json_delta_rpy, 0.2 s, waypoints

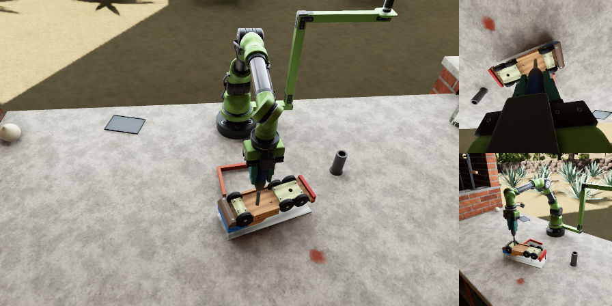R 492 16 1004, 1 0 -100, 12 -99 0, 32. Camera 1060 -114 1685, -70 6 -71, 7 100 1

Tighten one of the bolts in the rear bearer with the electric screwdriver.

{"arm": {"position": {"x": -25.5, "y": 62.1, "z": 0.0}, "rotation": {"roll": 0.4, "pitch": 0.1, "yaw": 2.0}, "grip": 0.24}}
